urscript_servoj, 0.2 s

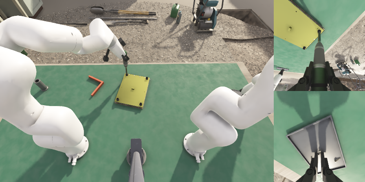R joints -52 20 -2 129 6 25 159, 347 -728 30, 8 -7 -99, 61 79 0, 7. L joints 2 7 23 120 26 34 120, 557 66 208, 21 -42 -89, 90 44 0, 29. Camera -90 -1 795, 55 -1 -84, -2 -100 0
servoj([-0.9114, 0.3541, -0.0362, 2.2600, 0.0983, 0.4279, 2.7685]) # right
rq_move(235) # right
servoj([0.0293, 0.1218, 0.3975, 2.1023, 0.4613, 0.6006, 2.0971]) # left
rq_move(171) # left

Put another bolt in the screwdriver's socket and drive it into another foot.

servoj([-0.9114, 0.3567, -0.0360, 2.2603, 0.0992, 0.4247, 2.7678]) # right
rq_move(231) # right
servoj([0.0287, 0.1204, 0.3972, 2.1027, 0.4618, 0.6021, 2.0966]) # left
rq_move(254) # left
